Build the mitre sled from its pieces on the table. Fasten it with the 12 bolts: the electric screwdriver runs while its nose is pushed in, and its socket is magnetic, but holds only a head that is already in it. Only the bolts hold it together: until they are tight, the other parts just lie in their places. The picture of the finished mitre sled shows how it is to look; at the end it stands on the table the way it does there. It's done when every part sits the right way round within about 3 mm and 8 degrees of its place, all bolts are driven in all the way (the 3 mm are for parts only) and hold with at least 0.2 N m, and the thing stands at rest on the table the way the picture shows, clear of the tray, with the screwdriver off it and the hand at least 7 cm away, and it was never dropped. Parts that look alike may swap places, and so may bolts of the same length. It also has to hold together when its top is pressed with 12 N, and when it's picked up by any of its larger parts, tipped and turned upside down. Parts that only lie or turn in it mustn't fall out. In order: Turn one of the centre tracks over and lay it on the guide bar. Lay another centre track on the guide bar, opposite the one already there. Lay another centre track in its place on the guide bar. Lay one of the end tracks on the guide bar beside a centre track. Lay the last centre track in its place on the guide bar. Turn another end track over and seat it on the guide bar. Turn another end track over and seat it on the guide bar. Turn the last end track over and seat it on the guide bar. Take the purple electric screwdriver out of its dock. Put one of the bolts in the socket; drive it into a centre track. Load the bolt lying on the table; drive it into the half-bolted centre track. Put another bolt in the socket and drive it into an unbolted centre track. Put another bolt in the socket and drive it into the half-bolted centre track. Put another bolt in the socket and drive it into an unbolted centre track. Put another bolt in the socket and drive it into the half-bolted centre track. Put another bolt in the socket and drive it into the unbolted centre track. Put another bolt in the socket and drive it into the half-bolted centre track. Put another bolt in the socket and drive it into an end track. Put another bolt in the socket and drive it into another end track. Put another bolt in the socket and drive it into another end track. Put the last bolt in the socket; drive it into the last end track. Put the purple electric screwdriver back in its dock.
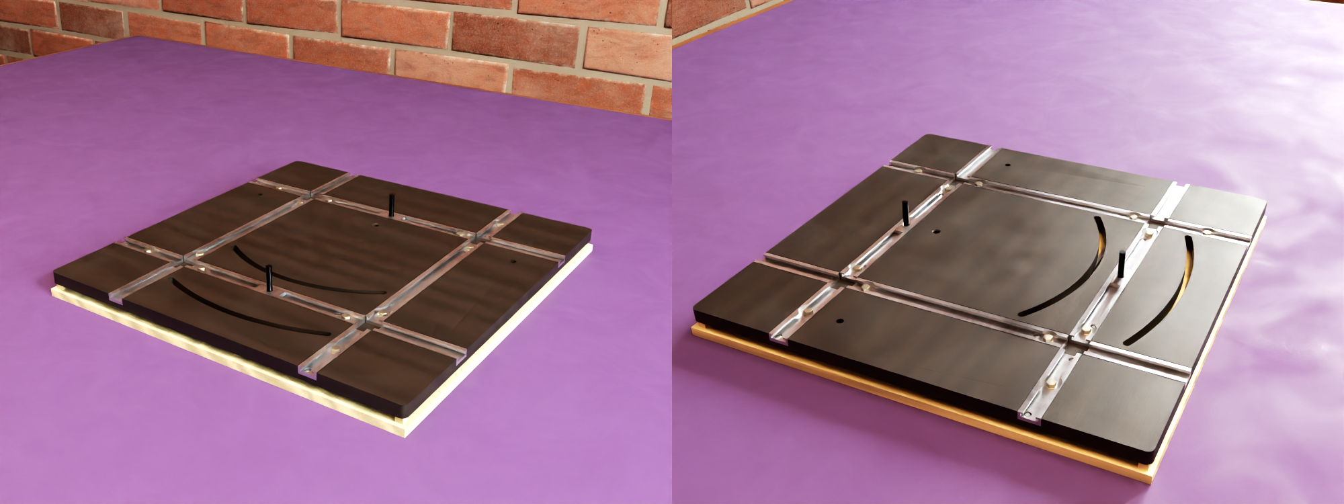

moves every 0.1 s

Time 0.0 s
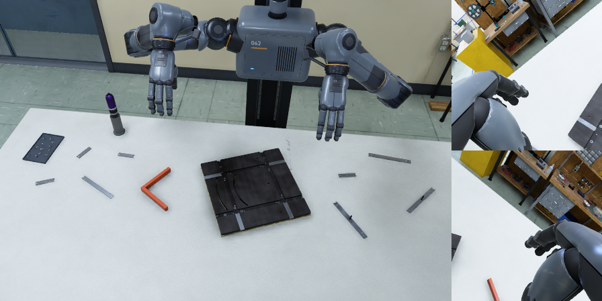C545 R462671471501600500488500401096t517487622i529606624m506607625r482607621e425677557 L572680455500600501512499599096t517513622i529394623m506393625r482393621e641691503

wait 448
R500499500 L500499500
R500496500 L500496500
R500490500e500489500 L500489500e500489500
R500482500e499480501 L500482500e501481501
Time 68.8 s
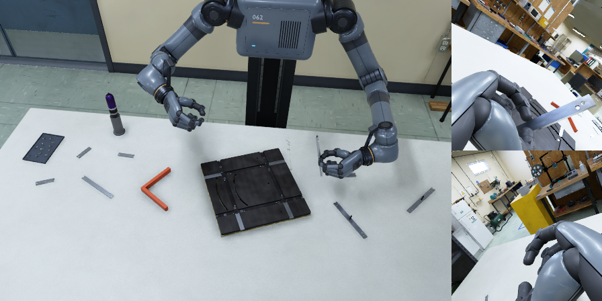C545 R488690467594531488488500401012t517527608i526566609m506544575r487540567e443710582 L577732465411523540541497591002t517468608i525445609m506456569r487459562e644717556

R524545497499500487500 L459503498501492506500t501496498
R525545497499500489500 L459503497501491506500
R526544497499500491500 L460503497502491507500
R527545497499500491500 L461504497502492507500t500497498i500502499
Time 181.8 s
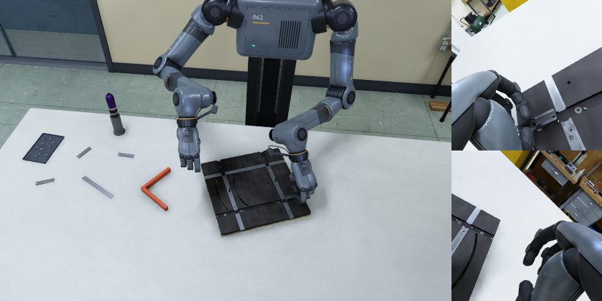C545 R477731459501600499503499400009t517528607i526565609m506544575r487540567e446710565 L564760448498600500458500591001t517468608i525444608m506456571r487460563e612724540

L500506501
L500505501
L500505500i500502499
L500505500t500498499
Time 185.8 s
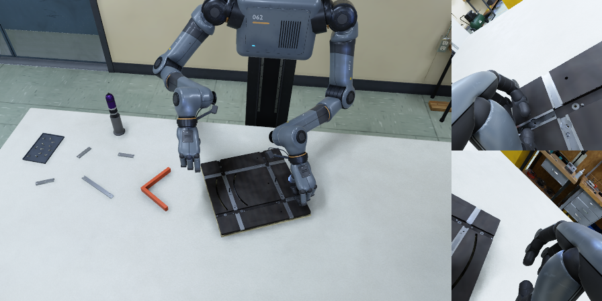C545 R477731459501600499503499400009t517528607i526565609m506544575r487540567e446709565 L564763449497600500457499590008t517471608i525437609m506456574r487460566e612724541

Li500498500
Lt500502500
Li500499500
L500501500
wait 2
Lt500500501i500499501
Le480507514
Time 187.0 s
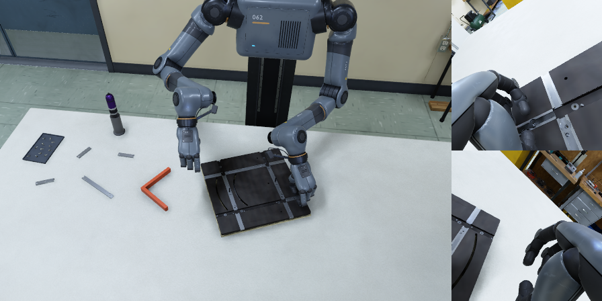C545 R477731459501600499503499400009t517528607i526565609m506544575r487540567e446710565 L564763448497600500457499590010t517472608i526435609m506456575r487460567e607726544

hold
hold
hold
Li500501500
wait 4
Lt500501500
hold
Li500499500
hold
hold
hold
Lt500500501
hold
Li500500501
hold
hold
hold
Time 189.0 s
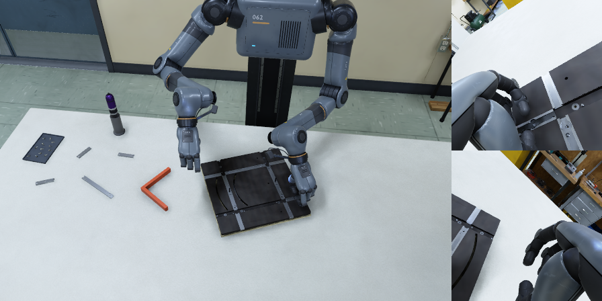C545 R477731459501600499503499400009t517528607i526565609m506544575r487540567e446710565 L564763448497600500457499590010t517472607i526435609m506456575r487460567e607726544

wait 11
Lt500500499
hold
hold
Lt500500501i500500499
Rt500498500i500501500 Lt500500501i500499500
R497501500500501500500 L500500500
R492502500500502500500 L500498500i500500501e505498497
R483504501500504500500 L501494500500501500500
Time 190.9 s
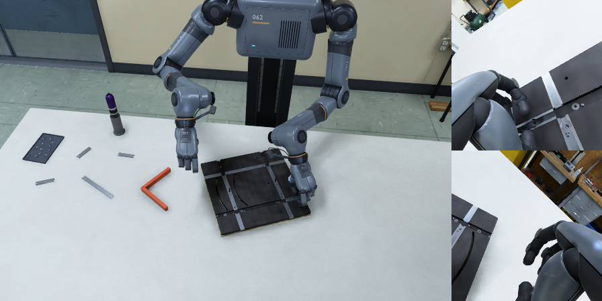C545 R474732459502600499501499400011t517527607i526566609m506544575r487540567e446709565 L564762449498600500457499590010t517472608i526435609m506456575r487460567e608726544

R474506502500507500500 L502489499500502500500e510497494
R464508503500509500500 L507484500500505500500
R457509502500511500500 L513477499500510499500
R454510502500513500500 L520473499500516499500
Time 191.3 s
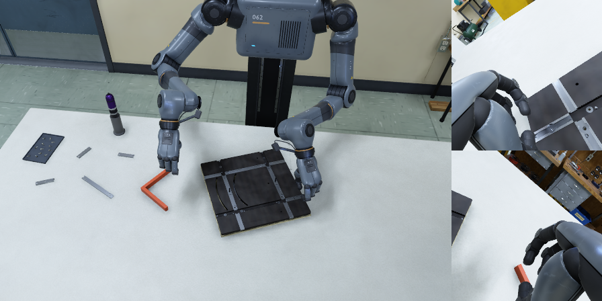C545 R458735460502600499486499401012t517527607i526566609m506544575r487540567e444709570 L568754448498600500468500595010t517472608i526435609m506456575r487460567e613725543

R452510503500513500500 L527469497500521500500e535493500
R451511504500513501500 L533468496500525500500
R451512504500513501500 L536467495500527499500
R451512504500513500500 L533469495500525499500
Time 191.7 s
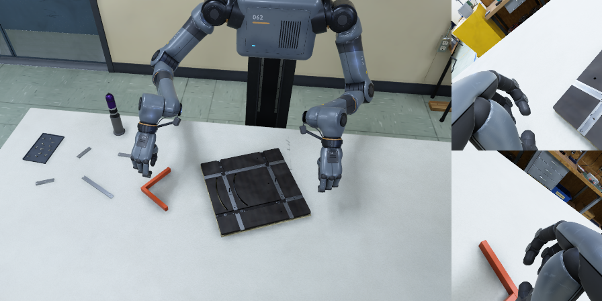C545 R436740462502600499467500406012t517527607i526566609m506544575r487540567e443708574 L583740446500600500506500600010t517472608i526435609m506456575r487460567e630721543

R451511503500513500500 L527473496500522500500
R452510502500513501500 L520481498500516500500
R451510502500513501500 L514487498500510500500
R451510502500513501500 L508493498
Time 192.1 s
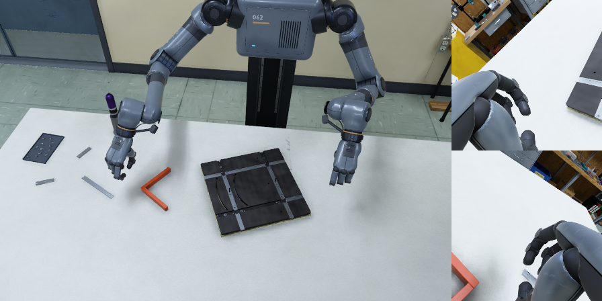C545 R414745463501600499449500414012t517527607i526566609m506544575r487540567e442707573 L591732445500600500527500596010t517472608i526435609m506456575r487460567e639716542

R451510502500513501500 L503497499500501500500
R453510502500513500500
R456511504500512500500
R463513504499510501500
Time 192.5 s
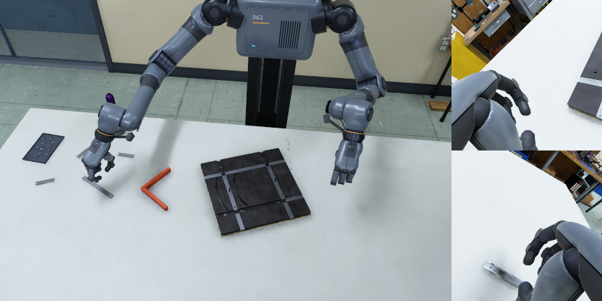C545 R394750464502600499434500425012t517527607i526566609m506544575r487540567e441706568 L591732445500600500527500596010t517472608i526435609m506456575r487460567e640715542

R470517503499508501500
R479518502500506501500
R489517501
R496513500500501501500
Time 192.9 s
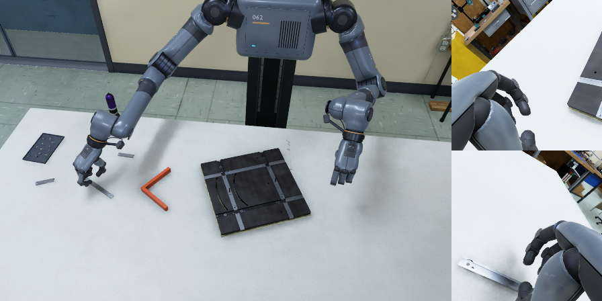C545 R386758465501600499428500430012t517527607i526566609m506544575r487540567e442705564 L591732445500600500527500596010t517472608i526435609m506456575r487460567e640715542

R499509500
R500505500
hold
hold
R500500501
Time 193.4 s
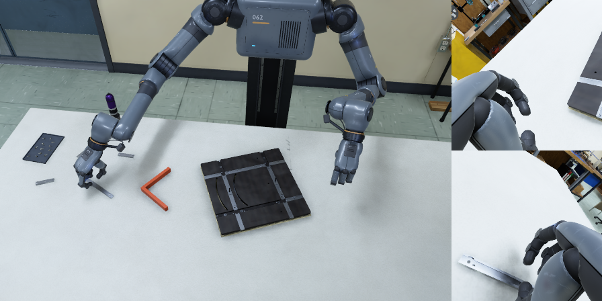C545 R386759465501600499428499430012t517527607i526566609m506544575r487540567e443706564 L591732445500600500527500596010t517472608i526435609m506456575r487460567e640715542

hold
hold
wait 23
R500501500
R500502500
